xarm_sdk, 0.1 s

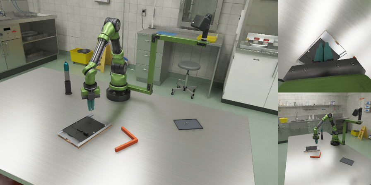R 344 5 87, -6 -4 -100, -68 73 1, 6. Camera 1200 601 703, -84 -31 -44, -38 92 7
arm.set_servo_cartesian([343.7, 4.7, 87.3, 179.5, -4.1, -136.8])
arm.set_gripper_position(55)

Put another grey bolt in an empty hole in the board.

arm.set_servo_cartesian([355.9, -28.7, 73.3, 180.0, -0.7, -133.4])
arm.set_gripper_position(37)
